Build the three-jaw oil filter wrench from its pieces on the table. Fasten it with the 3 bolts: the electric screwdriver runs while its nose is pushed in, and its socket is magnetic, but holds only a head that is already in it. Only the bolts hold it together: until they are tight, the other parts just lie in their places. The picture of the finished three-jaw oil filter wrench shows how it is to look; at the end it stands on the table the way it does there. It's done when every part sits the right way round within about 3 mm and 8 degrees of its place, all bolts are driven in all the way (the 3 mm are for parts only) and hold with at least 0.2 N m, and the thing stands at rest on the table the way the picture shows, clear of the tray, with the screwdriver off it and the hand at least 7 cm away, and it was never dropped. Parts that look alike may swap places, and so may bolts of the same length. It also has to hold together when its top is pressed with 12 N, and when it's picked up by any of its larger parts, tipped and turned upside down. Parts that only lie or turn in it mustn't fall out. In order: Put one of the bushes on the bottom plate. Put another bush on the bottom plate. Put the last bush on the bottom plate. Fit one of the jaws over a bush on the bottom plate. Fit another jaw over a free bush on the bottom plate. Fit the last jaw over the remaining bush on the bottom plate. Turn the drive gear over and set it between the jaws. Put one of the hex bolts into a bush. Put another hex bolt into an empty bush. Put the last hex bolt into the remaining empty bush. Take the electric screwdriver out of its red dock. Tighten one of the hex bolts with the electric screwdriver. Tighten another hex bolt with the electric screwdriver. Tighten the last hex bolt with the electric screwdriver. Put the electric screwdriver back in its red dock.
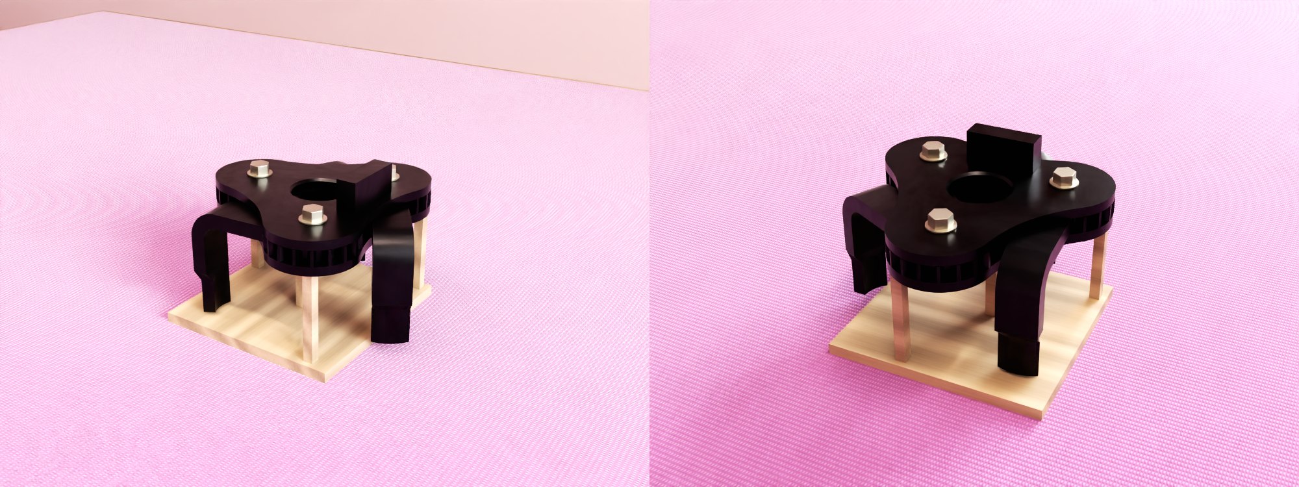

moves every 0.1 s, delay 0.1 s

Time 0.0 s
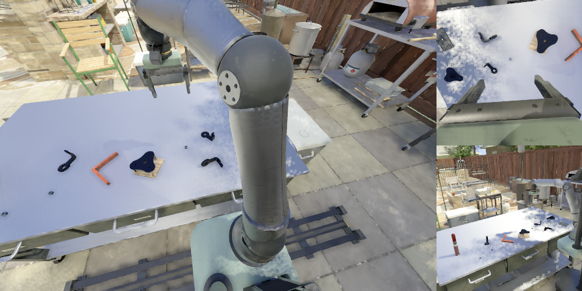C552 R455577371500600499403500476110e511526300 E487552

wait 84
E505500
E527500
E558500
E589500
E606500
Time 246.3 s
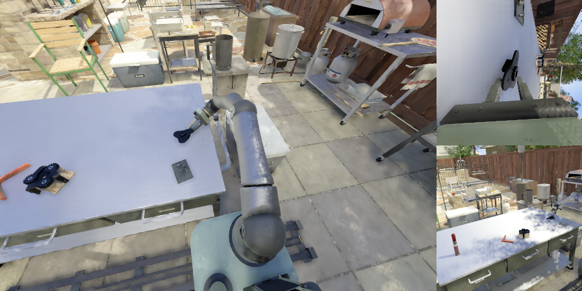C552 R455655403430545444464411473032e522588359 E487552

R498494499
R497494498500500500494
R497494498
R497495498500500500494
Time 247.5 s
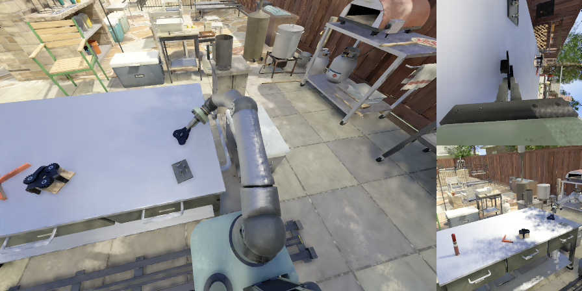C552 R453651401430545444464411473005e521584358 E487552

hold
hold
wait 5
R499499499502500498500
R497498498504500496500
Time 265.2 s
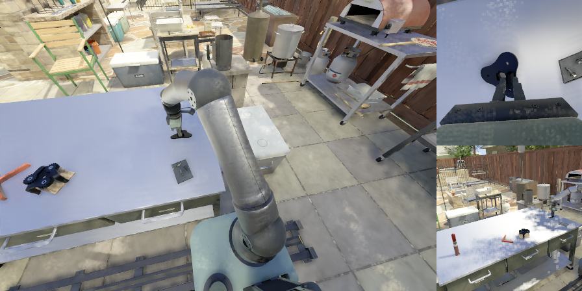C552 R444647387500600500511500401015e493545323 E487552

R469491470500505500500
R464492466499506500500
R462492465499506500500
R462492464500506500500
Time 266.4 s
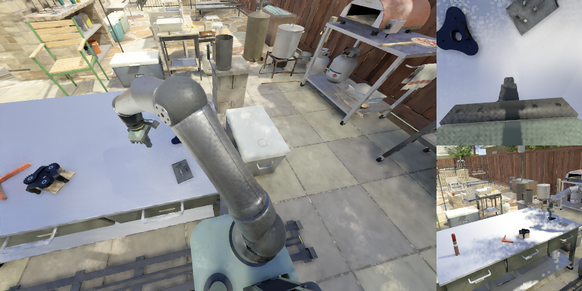C552 R415639359500600499494499400000e481543310 E487552

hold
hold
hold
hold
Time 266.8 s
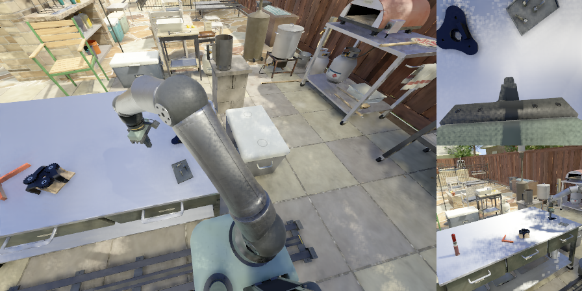C552 R416639359501600499494499400000e481543310 E487552

hold
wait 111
R504500503500499500500
R509501507500498500530
R517503513500497500500
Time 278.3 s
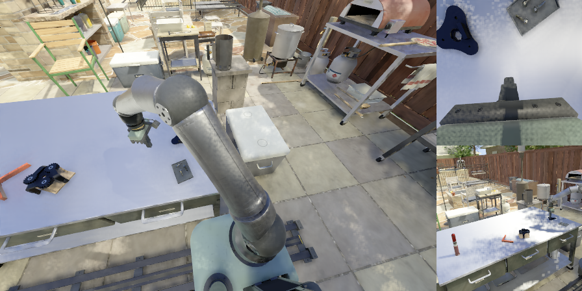C552 R417639360501600499495499400000e483543311 E487552

R523504518500496500500
R530504524500495500500
R533504528501494500500
R535504531500493500500
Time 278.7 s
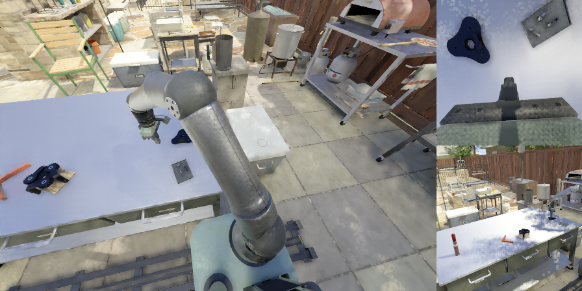C552 R428641369500600499502499400018e488542315 E487552

R535504531500493500500
R531507528500494500500
R525511522500496500500
R517514516500497500500
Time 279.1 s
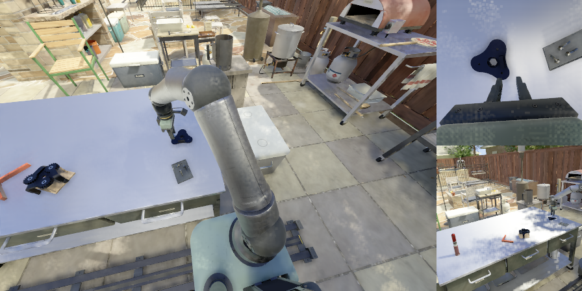C552 R442644382500600499512499401030e494543322 E487552

R512515510
R506512504
R502509500
hold
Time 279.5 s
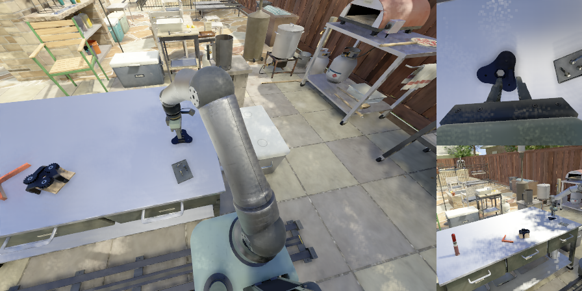C552 R446649386500600499514499401030e495545325 E487552

hold
R500500500
hold
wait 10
R500502500
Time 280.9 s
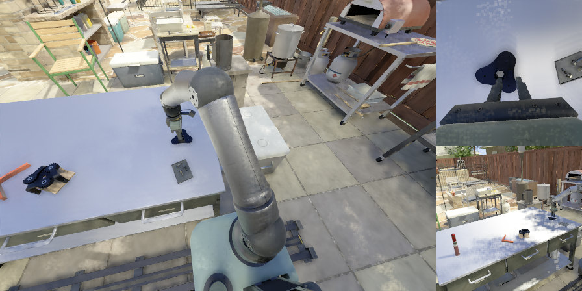C552 R446650385500600499514499401030e495545325 E487552

R500505499
R500508499
R501510499501500500500
R501512499
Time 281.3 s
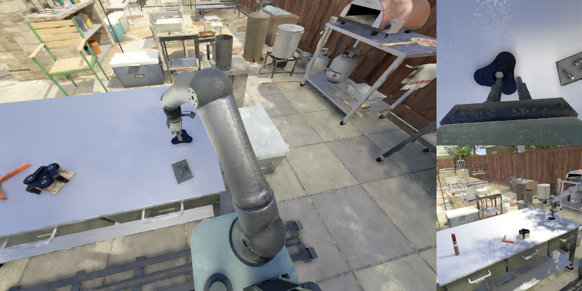C552 R447654385500600500514500401030e494546325 E487552

R500512499
R500510500
R501508500
R501506500
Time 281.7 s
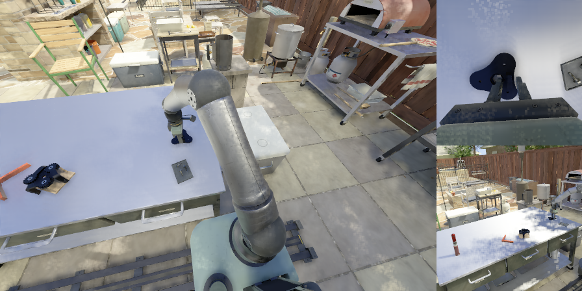C552 R447658385500600500514500401030e493548327 E487552

R500504500
hold
hold
R500500500500500499470
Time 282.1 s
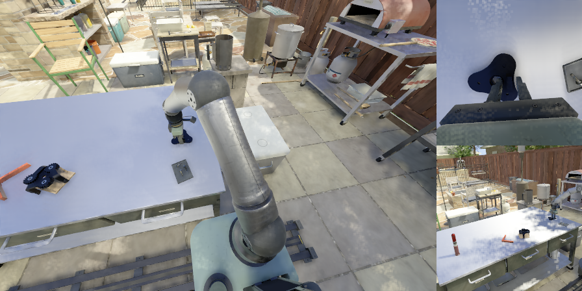C552 R447659385500600500514500401030e493548327 E487552

hold
hold
R500500500
hold
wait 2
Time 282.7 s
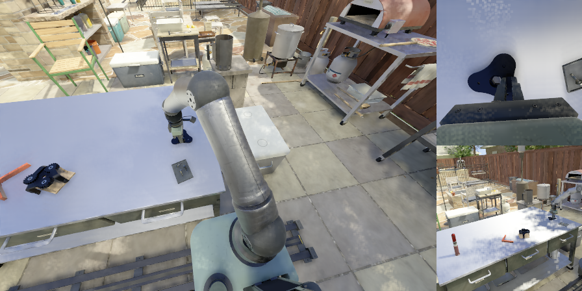C552 R447659385501600500514500401011e493548327 E487552

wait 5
R499498500
R499496500
R499493500
R500490500
R501487499
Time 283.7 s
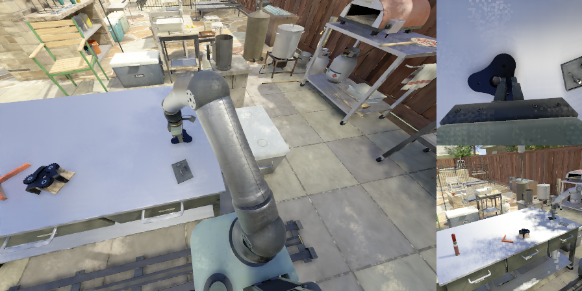C552 R446657384501600500514500401011e493547326 E487552

R501486499
R500487500
R500488501
R500491501
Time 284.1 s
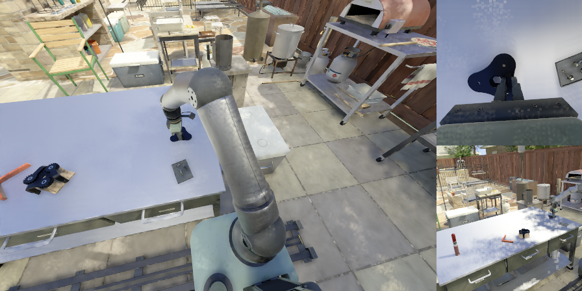C552 R447652384501600500514500401011e495545324 E487552

R500494500
R499497500
hold
hold
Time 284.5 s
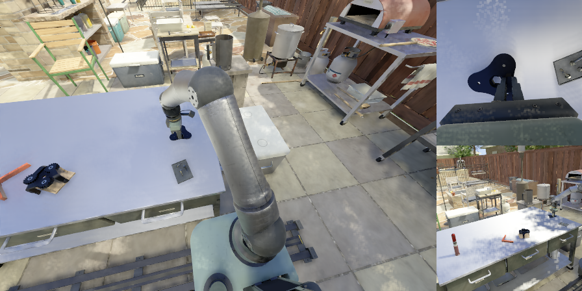C552 R446650384501600500514500401011e495545324 E487552

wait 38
R498498499
R494497496
R487495490501502501500
R478492482501504501500
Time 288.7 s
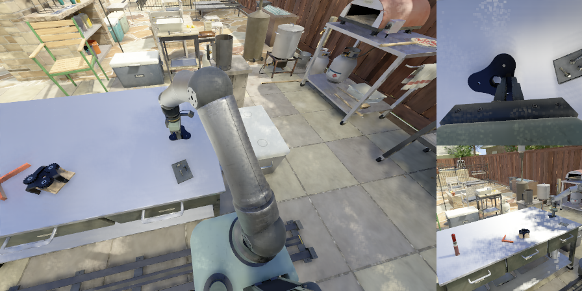C552 R445650383501600500513500401011e494544323 E487552

R470489475500505500500
R465488470500505500500
R463488467500506500500
R461487466500506500500
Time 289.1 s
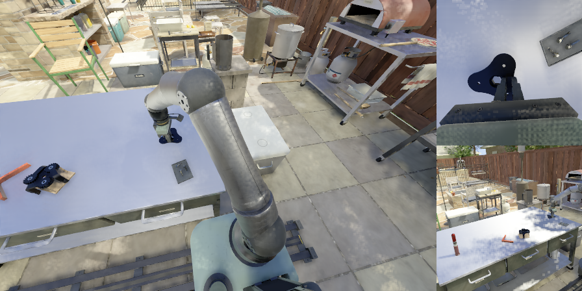C552 R431646371501600500505500400011e487543316 E487552

R462487467500506500500
R464487468500506500500e482500481
R466487468500506500500
R465488468500506500500
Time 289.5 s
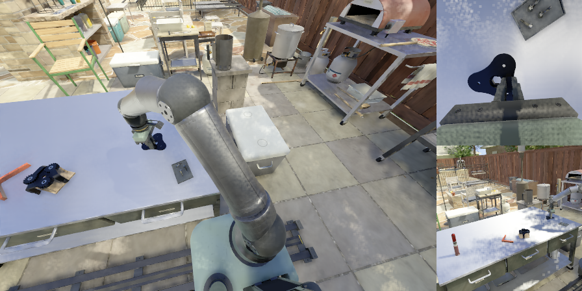C552 R415640356501600500496500400011e480543308 E487552

R465489469500507500500
R463489469500506500500
R464488469500506501500
R468488472500505501500
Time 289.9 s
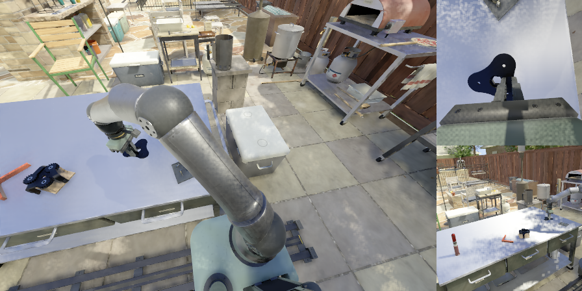C552 R399636342502600499486500401011e472545302 E487552

R475491477500504500500
R483494483501503500500
R491496490
R497497496
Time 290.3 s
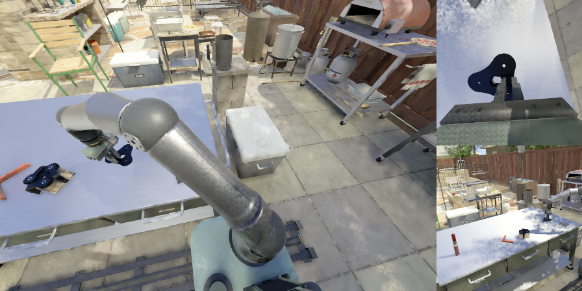C552 R389633333501600500480500402011e468547299 E487552

hold
R500499500500500500500
hold
hold
